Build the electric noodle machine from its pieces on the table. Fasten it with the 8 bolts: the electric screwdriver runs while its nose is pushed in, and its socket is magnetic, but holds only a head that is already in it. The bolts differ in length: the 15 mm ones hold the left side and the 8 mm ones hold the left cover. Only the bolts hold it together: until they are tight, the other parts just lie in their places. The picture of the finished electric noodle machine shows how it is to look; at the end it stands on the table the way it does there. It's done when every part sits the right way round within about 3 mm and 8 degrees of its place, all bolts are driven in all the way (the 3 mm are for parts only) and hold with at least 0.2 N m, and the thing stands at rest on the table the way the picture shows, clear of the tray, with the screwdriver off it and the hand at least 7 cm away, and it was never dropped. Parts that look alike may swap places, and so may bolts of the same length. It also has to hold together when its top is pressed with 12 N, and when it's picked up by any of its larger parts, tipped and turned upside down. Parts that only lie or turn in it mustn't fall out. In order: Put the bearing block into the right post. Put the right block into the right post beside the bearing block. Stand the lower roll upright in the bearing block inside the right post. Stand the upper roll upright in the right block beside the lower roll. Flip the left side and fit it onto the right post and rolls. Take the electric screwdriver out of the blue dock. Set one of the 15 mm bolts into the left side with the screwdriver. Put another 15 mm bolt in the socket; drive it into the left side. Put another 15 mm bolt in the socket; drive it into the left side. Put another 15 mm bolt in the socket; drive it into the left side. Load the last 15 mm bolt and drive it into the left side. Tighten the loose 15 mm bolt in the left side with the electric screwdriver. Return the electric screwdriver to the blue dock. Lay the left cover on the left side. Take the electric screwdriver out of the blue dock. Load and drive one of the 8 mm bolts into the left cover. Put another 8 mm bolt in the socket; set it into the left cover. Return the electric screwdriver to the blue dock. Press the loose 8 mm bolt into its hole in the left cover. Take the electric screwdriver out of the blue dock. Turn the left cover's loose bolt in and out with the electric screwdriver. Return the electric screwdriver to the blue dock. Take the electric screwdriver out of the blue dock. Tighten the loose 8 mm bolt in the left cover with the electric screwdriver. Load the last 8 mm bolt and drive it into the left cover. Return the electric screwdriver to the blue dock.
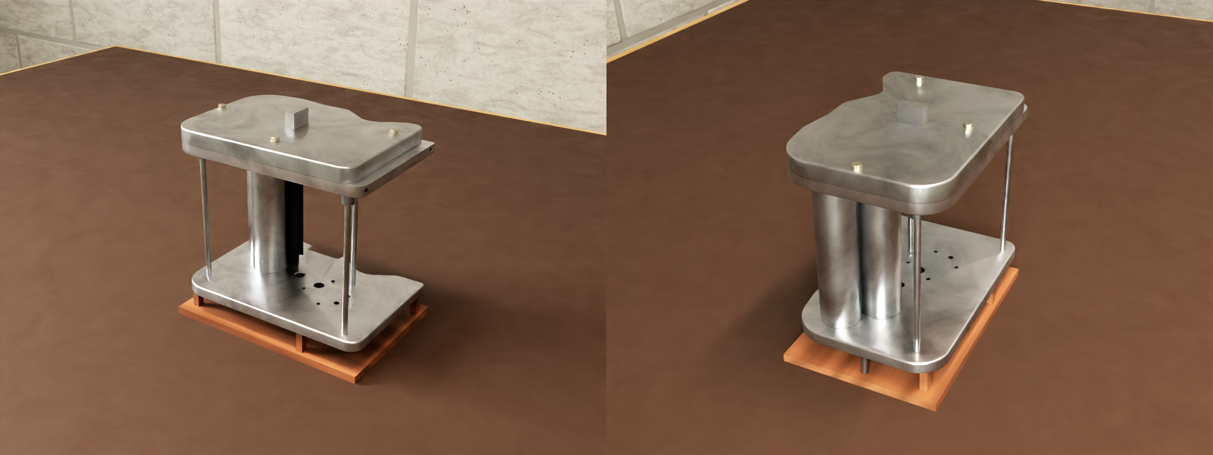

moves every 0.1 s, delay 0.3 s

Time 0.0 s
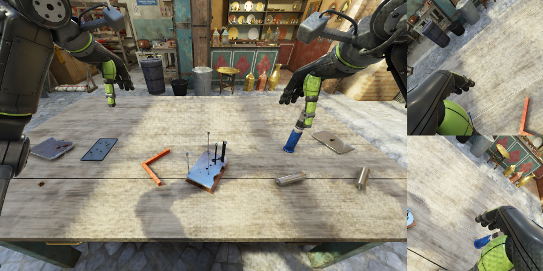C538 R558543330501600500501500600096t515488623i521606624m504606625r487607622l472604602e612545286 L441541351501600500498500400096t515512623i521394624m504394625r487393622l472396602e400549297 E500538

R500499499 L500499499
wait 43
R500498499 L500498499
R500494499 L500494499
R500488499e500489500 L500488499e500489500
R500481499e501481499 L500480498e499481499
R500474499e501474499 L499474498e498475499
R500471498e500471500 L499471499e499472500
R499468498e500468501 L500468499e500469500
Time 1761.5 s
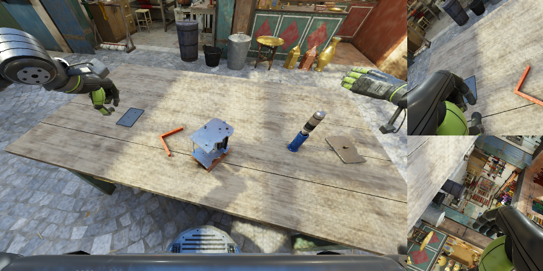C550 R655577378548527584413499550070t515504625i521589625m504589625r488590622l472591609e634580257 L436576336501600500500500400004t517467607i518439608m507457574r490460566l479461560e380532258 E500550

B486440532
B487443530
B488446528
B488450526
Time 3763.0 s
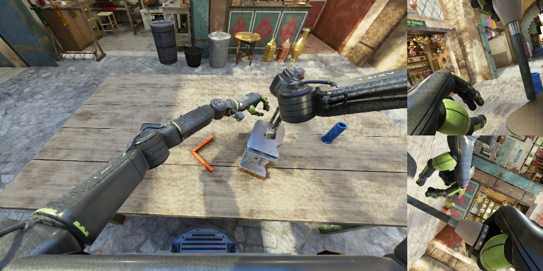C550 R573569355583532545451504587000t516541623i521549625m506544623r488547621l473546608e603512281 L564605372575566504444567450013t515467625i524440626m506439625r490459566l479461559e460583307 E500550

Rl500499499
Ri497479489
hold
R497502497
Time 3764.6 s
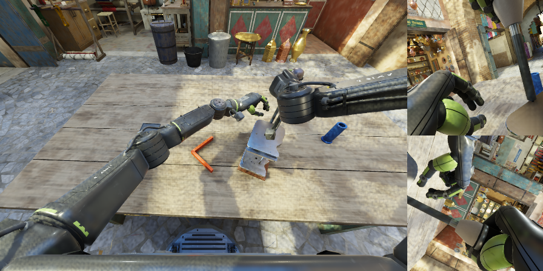C550 R573569355583532545451503587000t515541623i521549625m506544623r488547621l473546607e603513281 L564605372575566504444567450013t515467625i524440626m506439625r490459566l479461559e460583307 E500550

hold
R497503499
hold
hold
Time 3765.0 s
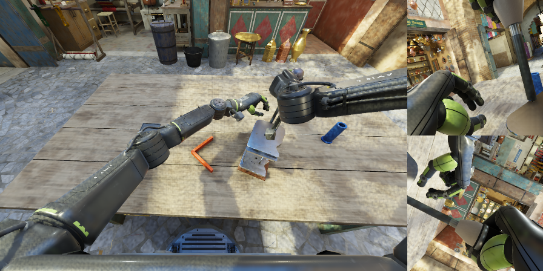C550 R573569355583532545451503587000t515541623i521549625m506544623r488547621l473546607e603513281 L564605372575566504444567450013t515467625i524440626m506439625r490459566l479461559e460583307 E500550

hold
hold
hold
hold
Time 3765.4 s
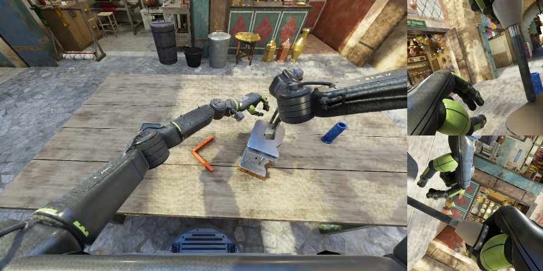C550 R573570355583532545451503587000t515541623i521549625m506544623r488547621l473546607e603513281 L564605372575566504444567450013t515467625i524440626m506439625r490459566l479461559e460583307 E500550

hold
hold
hold
hold
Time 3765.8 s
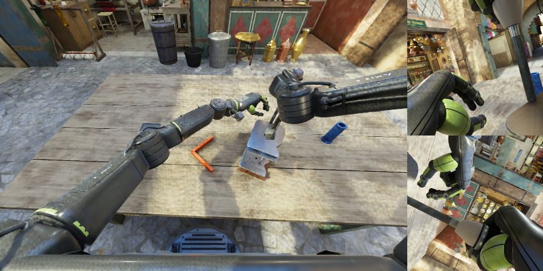C550 R573570355583532545451504587000t515541623i521549625m506544623r488547621l473546607e603513281 L564605372575566504444567450013t515467625i524440626m506439625r490459566l479461559e460583307 E500550

R497501498
R498499498500500500500
R499497498501500499500
R499498498501500498500t503523490
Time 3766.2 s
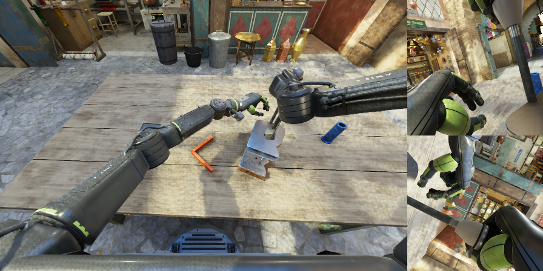C550 R573570355583532545451504587000t515541623i521549625m506544623r488547621l473546607e603513281 L564605372575566504444567450013t515467625i524440626m506439625r490459566l479461559e460583307 E500550

hold
hold
R499499499500500500500
hold
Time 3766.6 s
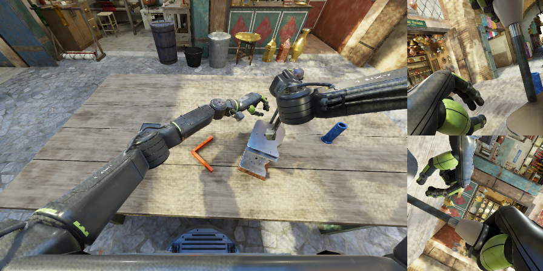C550 R573569355584530546451504587000t516541623i521549625m506544623r488547621l473546607e603513281 L564605372575566504444567450013t515467625i524440626m506439625r490459566l479461559e460583307 E500550

hold
hold
hold
hold
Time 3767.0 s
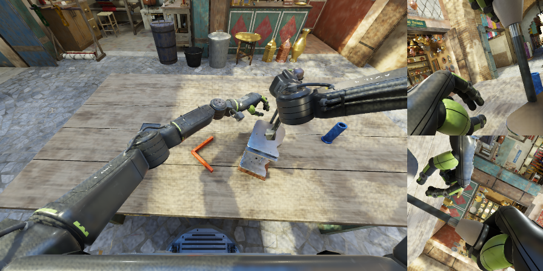C550 R574569355584529546451504587000t516542623i521549625m506544623r488547621l473546607e603513281 L564605372575566504444567450013t515467625i524440626m506439625r490459566l479461559e460583307 E500550

hold
hold
hold
hold
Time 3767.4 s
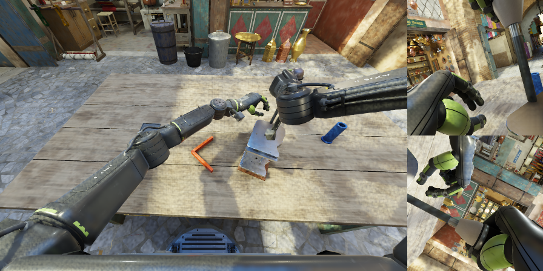C550 R574569355584530546451504587000t516542623i521549625m506544623r488547621l473546607e603513281 L564605372575566504444567450013t515467625i524440626m506439625r490459566l479461559e460583307 E500550

hold
hold
hold
hold
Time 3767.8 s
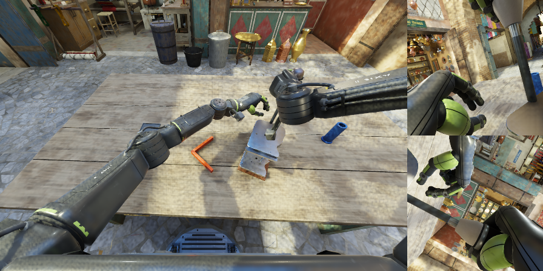C550 R574569355584530546451504587000t516542623i521549625m506544623r488547621l473546607e603513281 L564605372575566504444567450013t515467625i524440626m506439625r490459566l479461559e460583307 E500550

hold
Rt502523490
hold
hold
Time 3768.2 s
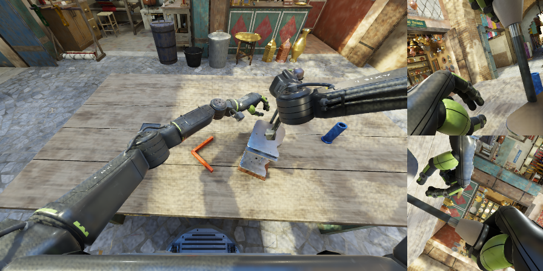C550 R574569355584530546451504587000t516542623i521549625m506544623r488547621l473546607e603513281 L564605372575566504444567450013t515467625i524440626m506439625r490459566l479461559e460583307 E500550

hold
hold
hold
hold
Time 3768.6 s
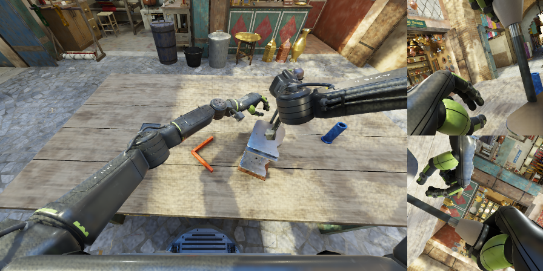C550 R574569355584530546451504587000t515542623i521549625m506544623r488547621l473546607e603513281 L564605372575566504444567450013t515467625i524440626m506439625r490459566l479461559e460583307 E500550

hold
hold
hold
hold
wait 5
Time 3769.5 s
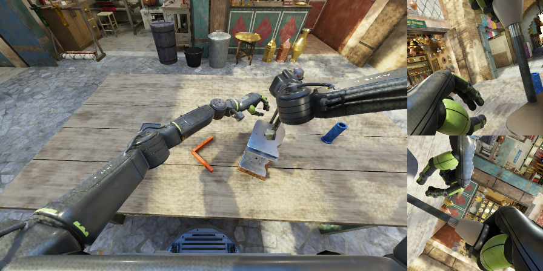C550 R574569355584530546451504587000t515542623i521549625m506544623r488547621l473546607e603513281 L564605372575566504444567450013t515467625i524440626m506439625r490459566l479461559e460583307 E500550

hold
hold
hold
hold
